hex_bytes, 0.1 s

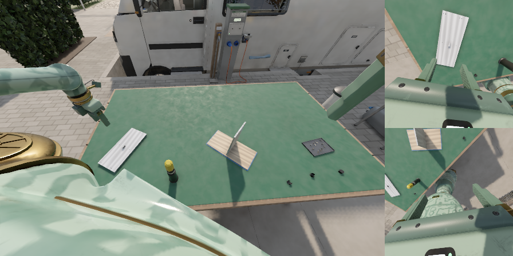R 254 122 102, 0 100 0, 89 0 -46, 110. L -410 431 385, 0 100 0, 90 0 -43, 57. Base. Head 27 51. Camera 683, 0 78 62, 100 0 0

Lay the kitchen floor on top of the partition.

8008008008008008000007F77F89127FA7F8800C72800800800800800
